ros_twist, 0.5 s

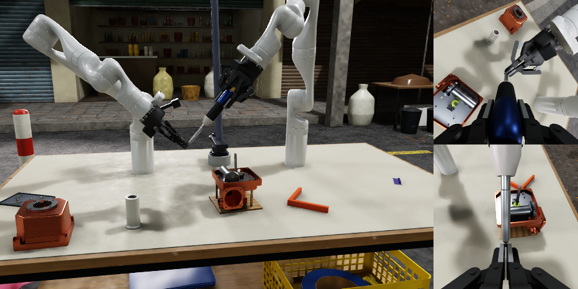R 397 -191 207, 0 72 -70, 100 0 0, 2. L 397 -49 344, 2 -64 -77, -64 -60 48, 32. Camera 1592 -265 513, -96 15 -25, 16 99 0

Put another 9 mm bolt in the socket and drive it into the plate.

right_twist: {linear: {x: -0.001, y: 0.003, z: 0.009}, angular: {x: -0.33, y: -0.01, z: 0.01}}
right_gripper: {position: 0.001}
left_twist: {linear: {x: 0.000, y: -0.001, z: 0.001}, angular: {x: -0.01, y: 0.60, z: 0.71}}
left_gripper: {position: 0.000}
